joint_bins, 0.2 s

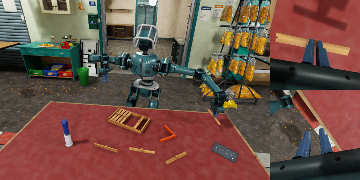R joints 102 57 -80 112 -76 106 -25, 400 -250 1035, 0 0 -100, 99 -13 0, 20. L joints 98 83 -111 57 -91 88 92, 317 700 857, -20 6 -98, 87 48 -15, 7. Torso joints 336. Base. Camera 1541 407 1625, -84 -28 -47, -33 94 3

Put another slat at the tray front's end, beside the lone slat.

128 128 128 128 128 128 128 46 128 133 133 141 129 130 83 0 128 128 128 128
